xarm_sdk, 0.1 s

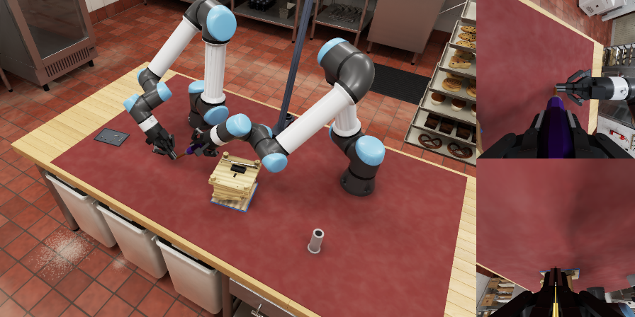R 421 -321 94, -1 65 -76, -100 0 1, 1. L 420 -177 208, 1 -71 -71, 0 -71 71, 30. Camera 1221 484 1143, -62 -36 -70, -52 86 2
right.set_servo_cartesian([421.0, -320.5, 94.0, 179.5, 40.3, -90.2])
right.set_gripper_position(14)
left.set_servo_cartesian([420.2, -176.8, 207.7, 135.2, -0.4, 0.1])
left.set_gripper_position(302)

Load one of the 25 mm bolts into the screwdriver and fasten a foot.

right.set_servo_cartesian([421.8, -318.4, 96.0, 179.5, 40.5, -90.2])
right.set_gripper_position(1)
left.set_servo_cartesian([420.3, -176.6, 208.5, 135.0, -0.4, 0.1])
left.set_gripper_position(202)
